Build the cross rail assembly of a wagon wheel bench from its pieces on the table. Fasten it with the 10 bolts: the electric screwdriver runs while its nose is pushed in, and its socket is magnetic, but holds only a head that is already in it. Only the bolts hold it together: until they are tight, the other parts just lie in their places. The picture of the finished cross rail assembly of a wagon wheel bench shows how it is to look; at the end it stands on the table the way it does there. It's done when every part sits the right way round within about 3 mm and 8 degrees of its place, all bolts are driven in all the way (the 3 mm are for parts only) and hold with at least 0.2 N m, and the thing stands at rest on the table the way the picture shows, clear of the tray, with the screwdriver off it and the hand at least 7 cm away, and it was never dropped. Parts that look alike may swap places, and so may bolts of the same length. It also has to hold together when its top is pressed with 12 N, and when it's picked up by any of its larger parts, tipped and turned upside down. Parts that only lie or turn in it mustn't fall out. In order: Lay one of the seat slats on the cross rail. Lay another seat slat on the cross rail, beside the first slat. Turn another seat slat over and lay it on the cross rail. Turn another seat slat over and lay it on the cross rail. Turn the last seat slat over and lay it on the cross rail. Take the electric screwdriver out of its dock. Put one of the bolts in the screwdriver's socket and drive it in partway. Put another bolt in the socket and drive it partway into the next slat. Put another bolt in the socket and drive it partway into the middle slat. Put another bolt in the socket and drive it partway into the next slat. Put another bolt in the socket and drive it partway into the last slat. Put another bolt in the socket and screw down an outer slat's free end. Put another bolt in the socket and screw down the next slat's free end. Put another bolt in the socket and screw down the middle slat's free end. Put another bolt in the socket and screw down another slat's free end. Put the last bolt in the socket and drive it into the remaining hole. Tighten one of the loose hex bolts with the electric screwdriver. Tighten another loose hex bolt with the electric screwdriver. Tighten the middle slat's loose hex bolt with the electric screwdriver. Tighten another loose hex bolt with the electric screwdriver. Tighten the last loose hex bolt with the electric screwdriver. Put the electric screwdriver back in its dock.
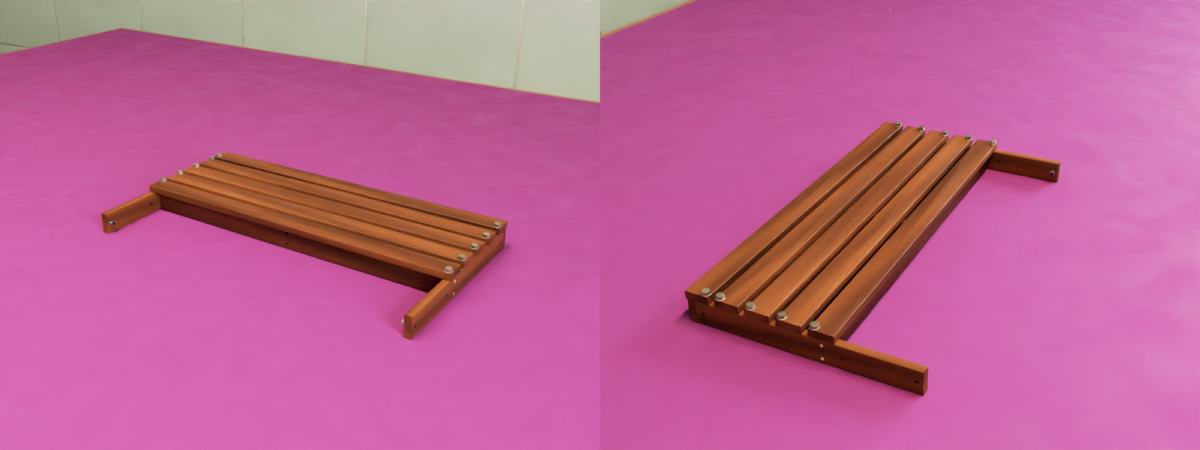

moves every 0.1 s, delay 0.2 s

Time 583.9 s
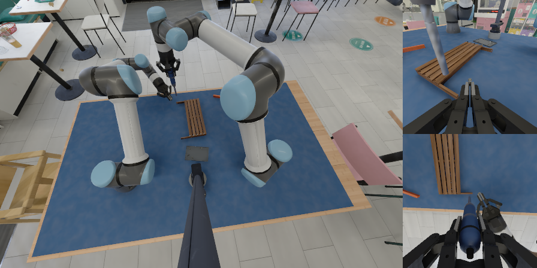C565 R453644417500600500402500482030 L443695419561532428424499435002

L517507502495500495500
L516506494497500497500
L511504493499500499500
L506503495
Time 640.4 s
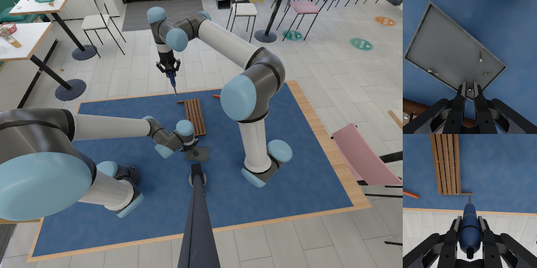C565 R453645417500600500402500482030 L480707322501600500417500445010

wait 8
L501499499
L505499498
L509499496
L511500495
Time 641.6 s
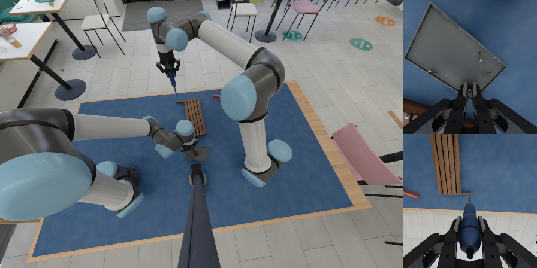C565 R453645417500600500402500482030 L480707322501600500417500445007

L512499495
L512499495
L512500495500500500500
L512500495
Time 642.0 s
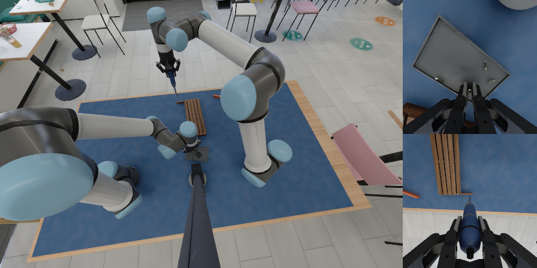C565 R453645417500600500402500482030 L485707320500600500417500445007

L511500496
L510501496
L508501497
hold
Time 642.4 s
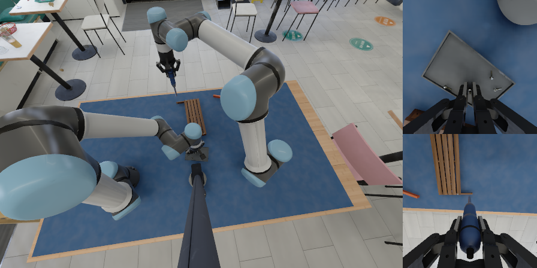C565 R453645417500600500402500482030 L490707318500600500417500445007

hold
hold
hold
hold
L500500500500500500504
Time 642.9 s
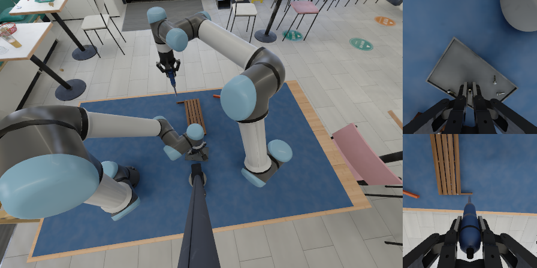C565 R453645417500600500402500482030 L491707317500600500417500445007

hold
hold
hold
hold
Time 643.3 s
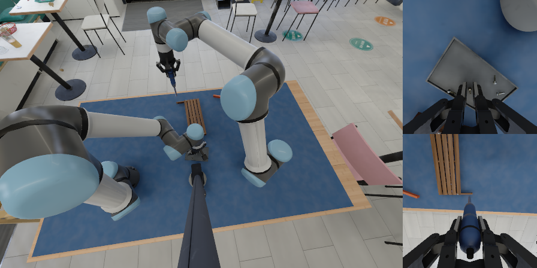C565 R453645417500600500402500482030 L491707317500600500417500445011

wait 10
L500500500500500500503
L499496501500500500503
L498490503500500500495
L495487508
L491488513500499500500
L492495513
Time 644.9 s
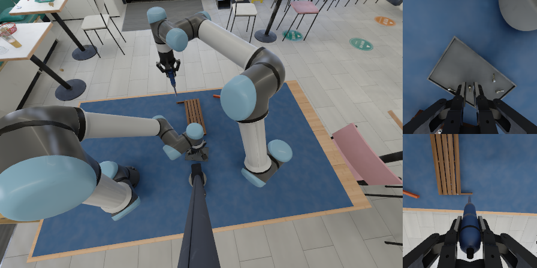C565 R453645417500600500402500482030 L491705318500600500416500445009

L496502507
L499505503
hold
hold
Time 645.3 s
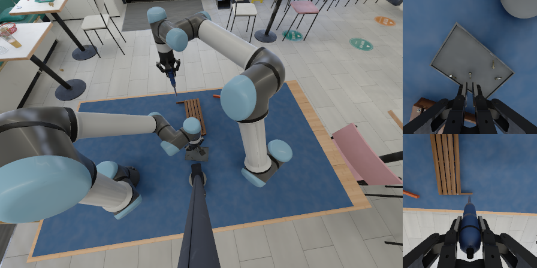C565 R453644417500600500402500482030 L488703323501600500417500444009

hold
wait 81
L500502498501498501500
L501505496502497502500
L502506496503497502500
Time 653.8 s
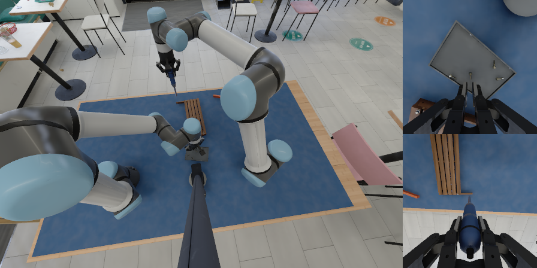C565 R453645417500600500402500482030 L488704323500600500417500444009

L502505497503497502500
L501504498502498501500
L500504499
L500504500
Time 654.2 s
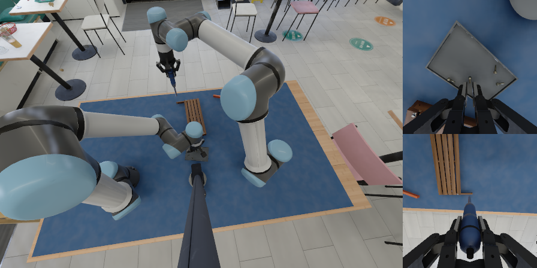C565 R453644417500600500402500482030 L489706321497600504420500440009

L500503500
L500502500
hold
hold
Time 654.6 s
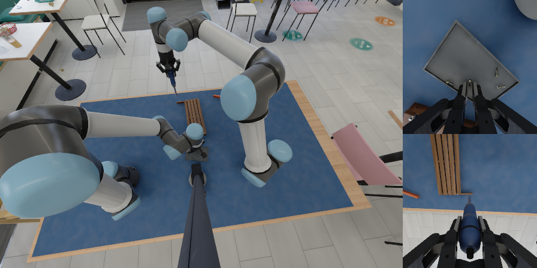C565 R453644417500600500402500482030 L489707321497600504420500440009

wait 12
L500501500500500500495
L500501500500500500495
hold
hold
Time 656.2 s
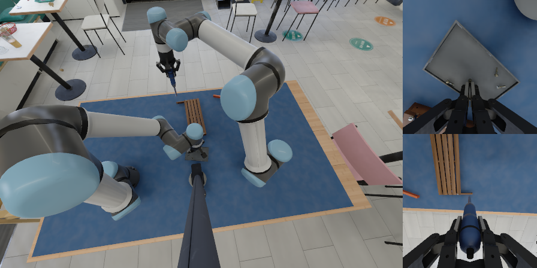C565 R453645417500600500402500482030 L489707321497600504420500440002

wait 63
L499501500500500500503
hold
hold
L500501500500500501492
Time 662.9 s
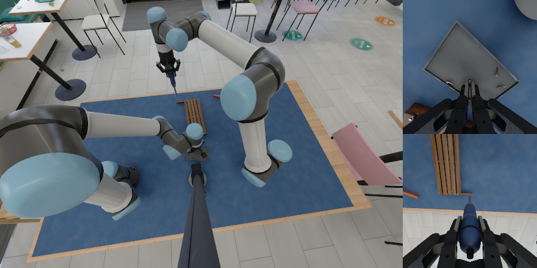C565 R453645417500600500402500482030 L489707321498600504420500440008

hold
L500501500500500500500
hold
hold
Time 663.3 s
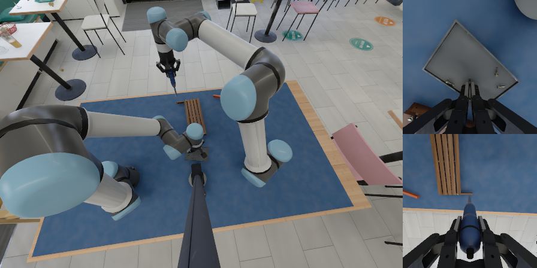C565 R453644417500600500402500482030 L489707321497600504420500440002

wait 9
L500498500
L500491500
L497484502499500499500
L490479507497500498500
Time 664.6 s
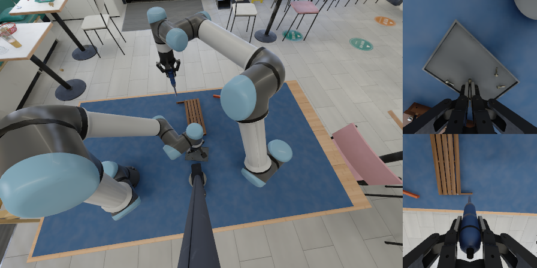C565 R453645417500600500402500482030 L489707321497600504420500440002

L481480513494500495500
L469486521491499493500
L462494526489499491500
L459497529487499490500
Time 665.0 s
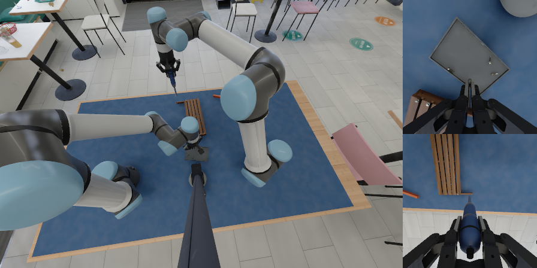C565 R453644417500600500402500482030 L483698325503600498420501440002

L460498531487499490500
L461499534487499491500
L463499538487500491500
L467499541487500490500
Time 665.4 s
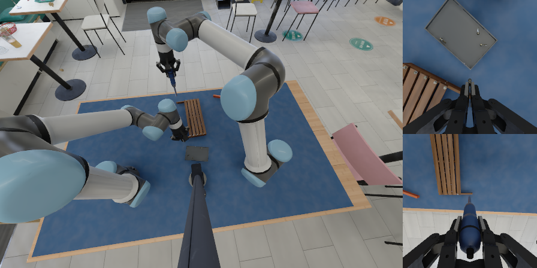C565 R453644417500600500402500482030 L465697338519596480421503438002

L470500543486500490500
L473500545486500490500
L476499547486499490500
L479498547487499490500
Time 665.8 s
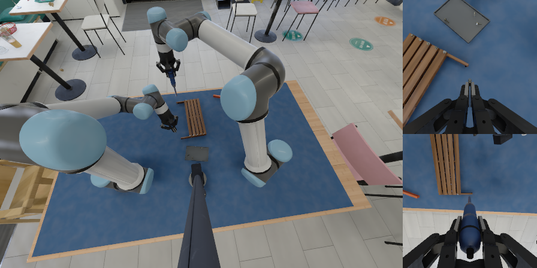C565 R453644417500600500402500482030 L451697356533586462422502438002

L483499547487500490500
L486499549487500490500
L490499551486500489500
L493499552486500489500
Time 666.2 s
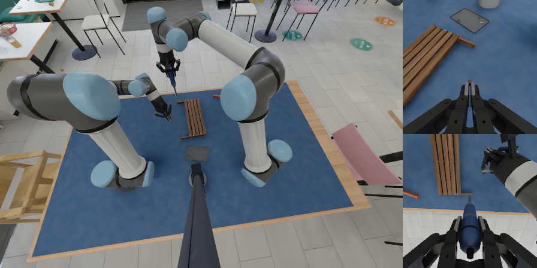C565 R453644417500600500402500482030 L442696377546571446423502436002

L498500552485500489500
L503500552486499489500
L507501551486500489500
L509500549486500489500
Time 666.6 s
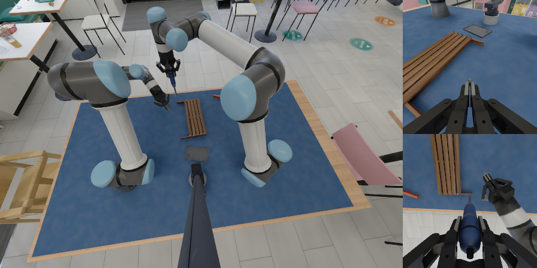C565 R453644417500600500402500482030 L440695399556551434423501436002

L511500543487500490500
L513501534489500492500
L515504520491500494500
L517506505494500495500
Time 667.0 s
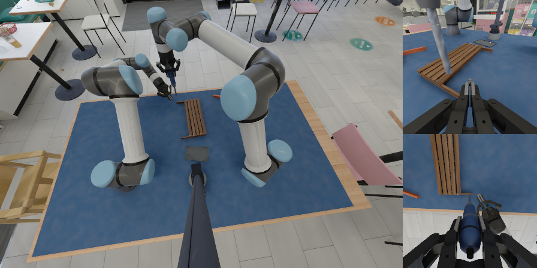C565 R453644417500600500402500482030 L443695420562530427424501435002

L517506495496500497500
L513505492
L507503493
hold
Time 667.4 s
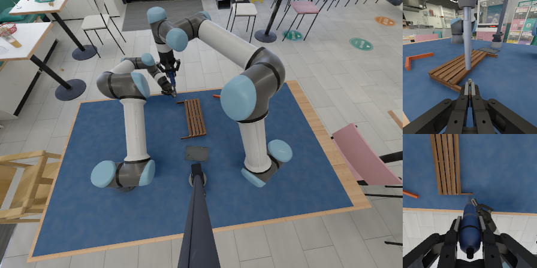C565 R453645417500600500402500482030 L449697421563521425424500435002

hold
hold
L500500500
hold
hold
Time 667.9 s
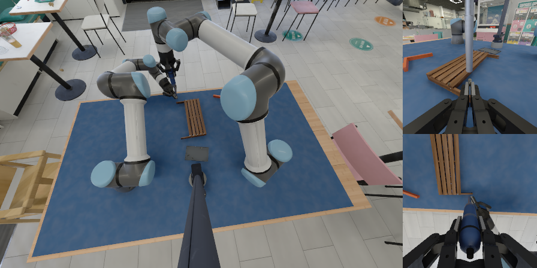C565 R453645417500600500402500482030 L450697420563521425424500435002

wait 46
R499501501
R498504501
R498506501
R498505501
R499503501
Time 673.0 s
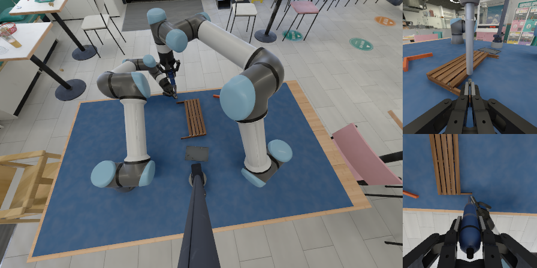C565 R452646417500600500402500482030 L450697420563521425424500435002

R500502500
R500501500
hold
hold
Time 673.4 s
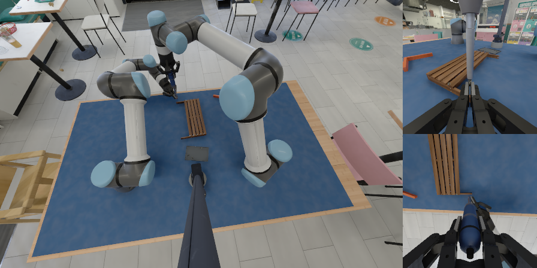C565 R452648418500600500402500482030 L450697420563521425424500435002

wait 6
R500500500
R500502500
R500503500
R500503500
R500504500
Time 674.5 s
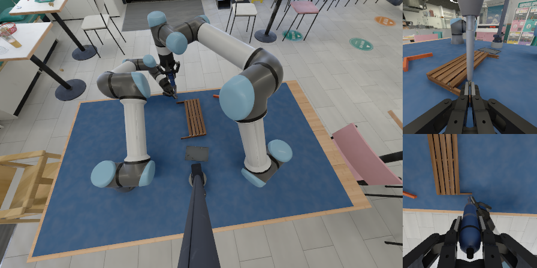C565 R452648418500600500402500482030 L450697420563521425424500435002

R500505500 L500498500
R500505500
R500505500
hold
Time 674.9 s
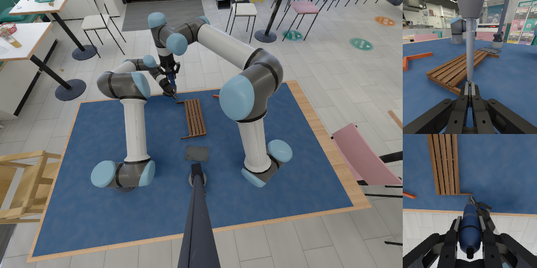C565 R452649418500600500402500482030 L450698420563521425424500435002

R501505500
R500505500
hold
R500502499
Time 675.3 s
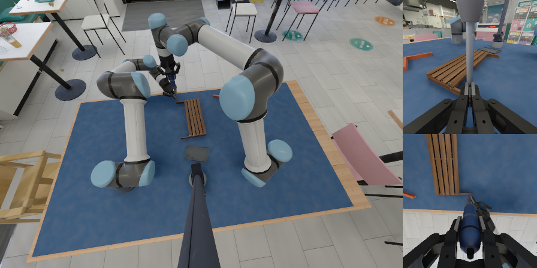C565 R452650418500600500402500482030 L450697420563521425424500435002

R501498499
hold
R500500500
hold
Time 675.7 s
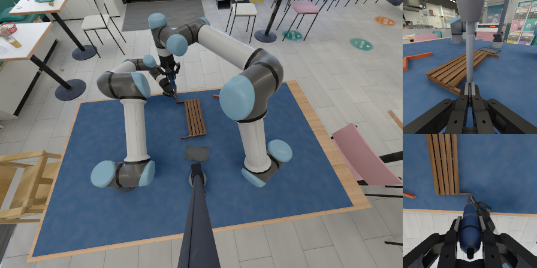C565 R452649418500600500402500482030 L450697420563521425424500435002

hold
hold
hold
hold
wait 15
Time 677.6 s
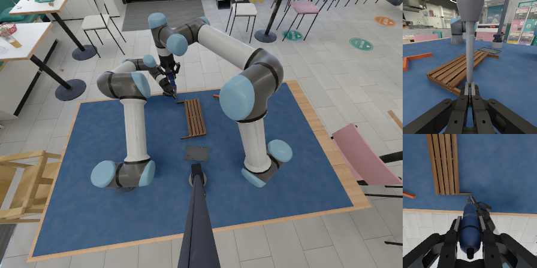C565 R452649418500600500402500482030 L450697420563521425424500435001

hold
L500499500500500500514
L500500500500500500504
hold
R500498500
hold
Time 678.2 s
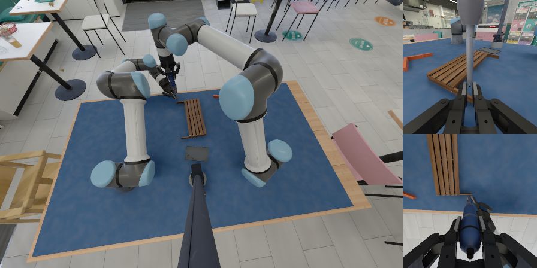C565 R452650418500600500402500482030 L450697420563521425424500435010

R503498497 L499502501
R507498494 L498505504
R515498496 L499506504503500501500
R523501502 L501505502506500502500
R532502506 L506504499509501504500
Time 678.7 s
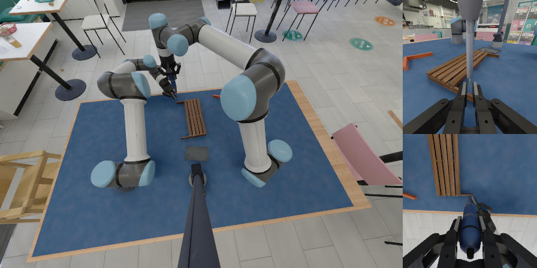C565 R454649416500600500402500482030 L450699421563522426424500435010

R537504509 L510504497512501506503
R535505509 L513501496513501506503
R526506507 L512501497513501506494
R516507505 L511501498512501506500
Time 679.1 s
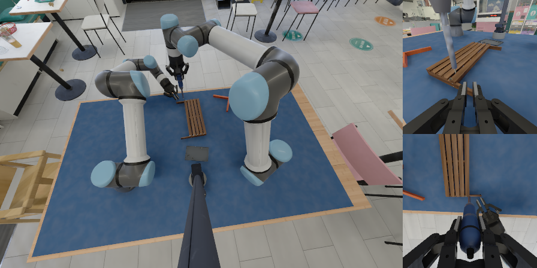C565 R468651419500600500402500482030 L453700421560536429423504437013

R507507502 L509500500510501505500
R502506501 L506502500506501503500
R500503500 L503504500504501502500
R500500500 L501506500
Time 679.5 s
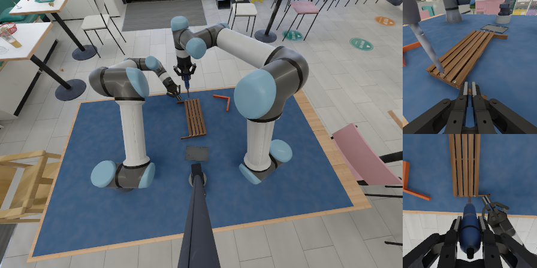C565 R475654421500600500402500482030 L457701420556551434421508439005

L500506500
L500505500
hold
hold
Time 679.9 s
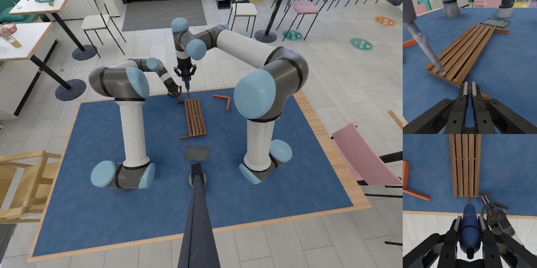C565 R475655421500600500402500482030 L458703420555553435421509440005

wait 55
R500500500
R500502500
R499502500
R499502500
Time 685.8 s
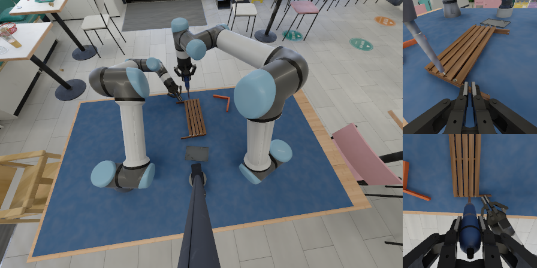C565 R474655421500600500402500482030 L458703420555552435421509440005

R500501500
hold
hold
hold
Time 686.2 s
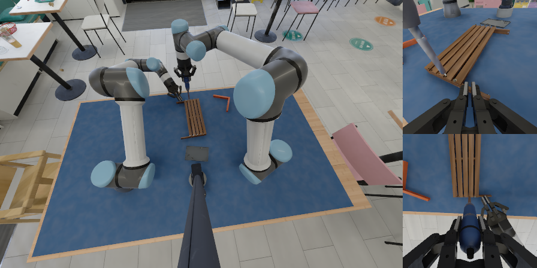C565 R474656421500600500402500482030 L458703420555552435421509440005

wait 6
R500500500
hold
R500501500
R500501500
R500502500
hold
R500502500
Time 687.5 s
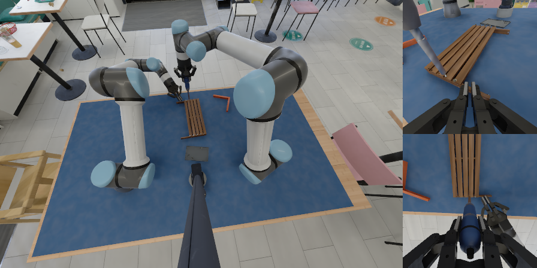C565 R474657421500600500402500482030 L458703420555552435421509440005

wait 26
R500501500
R500499500
R500498500
R500498501
hold
R500500501
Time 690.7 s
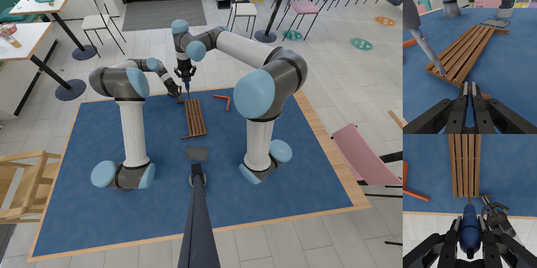C565 R474656421500600500402500482030 L458703420555552435421509440005

R500501500
R500501500
R500501500
R500502500
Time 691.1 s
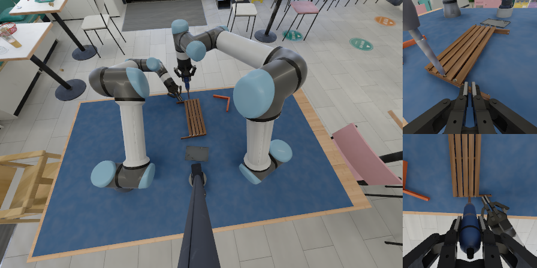C565 R474657421500600500402500482030 L458703420555552435421509440005

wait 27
R500500500
R500498500
hold
R499498499
R499499499
R500500500
R500501500
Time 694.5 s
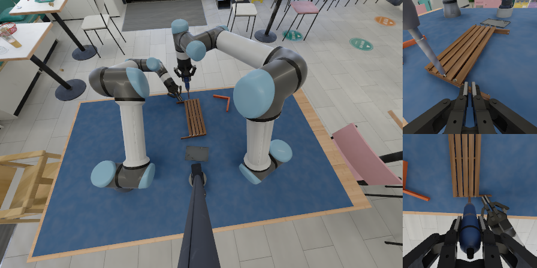C565 R474656421500600500402500482030 L458703420555552435421509440005

R500501500
R500501500
hold
R500500500
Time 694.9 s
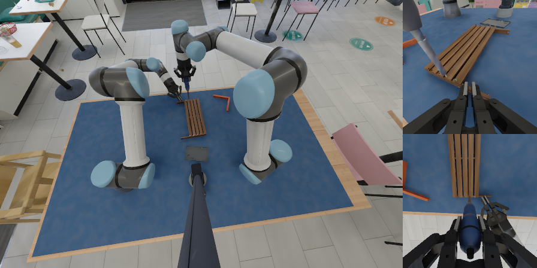C565 R474657421500600500402500482030 L458703420555552435421509440005

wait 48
R500500500
R499501500
R499501500 L500504500
hold
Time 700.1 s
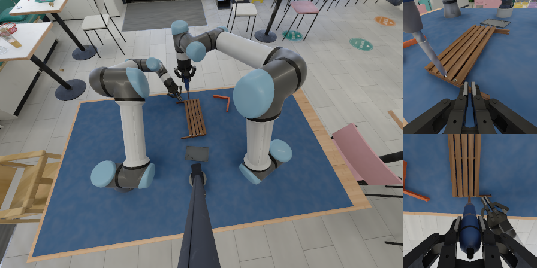C565 R474658421500600500402500482030 L458703420555552435421509440005

R500500500
R500501500
R500501500
R500501500
